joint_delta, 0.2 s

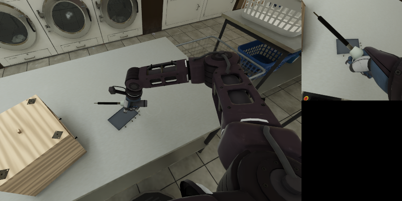R joints 79 41 -100 99 76 -64 83, 469 -97 165, -45 33 -83, 81 -23 -54, 0, tips 30 53 86, 17 30 60, 4 28 60, -7 25 56, -18 24 55. Torso joints 740. Base. Head -26 51. Camera 120 -35 694, 56 -27 -78, -44 -90 0

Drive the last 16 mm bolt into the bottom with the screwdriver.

R535484500506442503420500t499503499i501509484m501508487r498511490l500509483 B500500500 E501500
